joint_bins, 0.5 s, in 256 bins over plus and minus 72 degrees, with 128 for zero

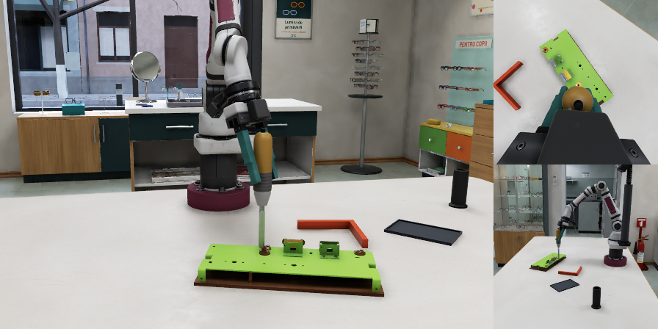R joints 6 19 113 16 37 -65, 432 9 175, 33 19 -92, 50 -87 0, 34. Camera 1318 -231 385, -95 22 -20, 23 97 1

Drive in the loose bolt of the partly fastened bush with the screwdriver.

128 128 128 128 127 128 4
